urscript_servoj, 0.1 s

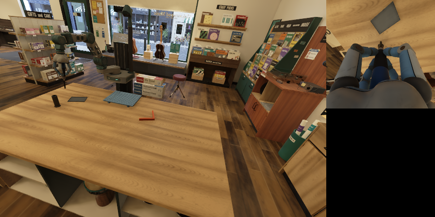R joints 26 -21 21 78 3 73 -41, 658 -121 268, 14 -3 -99, 83 55 10, 25, tips 0 -22 156, 23 0 155, 0 22 156, -21 0 156. Torso joints 554. Base. Camera 1580 959 695, -84 -16 -51, -24 96 10
servoj([0.4563, -0.3658, 0.3662, 1.3675, 0.0441, 1.2686, -0.7175])
rq_move(215)
set_thumb([0.000, -0.022, 0.156])
set_index([0.023, 0.000, 0.155])
set_middle([0.000, 0.022, 0.156])
set_ring([-0.021, 0.000, 0.156])
set_torso([0.554])
set_base([0.000, 0.000, 0.0000])

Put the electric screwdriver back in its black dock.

servoj([0.4327, -0.3268, 0.4612, 1.2335, 0.0377, 1.2927, -0.7294])
rq_move(238)
set_thumb([-0.001, -0.008, 0.148])
set_index([-0.005, -0.002, 0.138])
set_middle([-0.004, -0.003, 0.142])
set_ring([0.005, -0.002, 0.141])
set_base([0.000, 0.000, 0.0001])
